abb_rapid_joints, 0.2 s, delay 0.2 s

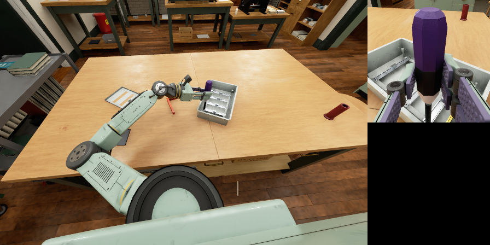R joints -62 72 87 113 -127 -42 -126, 708 -195 900, 12 -95 -27, -99 -13 0, 30. Torso joints 606. Base. Head -8 54. Camera 228 -10 1326, 58 -8 -81, -14 -99 0
MoveAbsJ [-61.9,71.9,86.5,112.9,-127.1,-42.1,-125.8], vmax, fine, tool0;
g_MoveTo 30.1;
Set_torso [605.5];
Set_base [0.0,0.0,0.0];
Set_head [-7.9,53.9];

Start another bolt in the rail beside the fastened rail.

MoveAbsJ [-62.6,73.1,86.9,114.5,-125.9,-39.7,-128.2], vmax, fine, tool0;
g_MoveTo 0.0;
Set_base [-0.1,-0.1,0.0];
